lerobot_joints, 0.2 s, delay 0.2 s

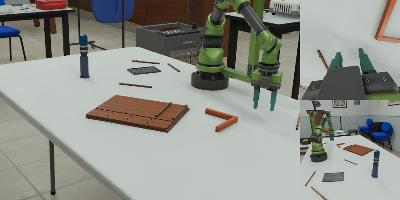R joints -54 40 23 87 -35 66 31, 164 451 71, 0 0 -100, 55 -84 0, 46. Camera 1341 1396 598, -55 -76 -33, -81 58 2
{"j1.pos": -54.3, "j2.pos": 39.7, "j3.pos": 22.7, "j4.pos": 87.3, "j5.pos": -35.3, "j6.pos": 66.4, "j7.pos": 30.6, "grip.pos": 49}

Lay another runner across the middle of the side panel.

{"j1.pos": -55.6, "j2.pos": 45.2, "j3.pos": 39.0, "j4.pos": 84.1, "j5.pos": -50.7, "j6.pos": 72.4, "j7.pos": 47.9, "grip.pos": 49}
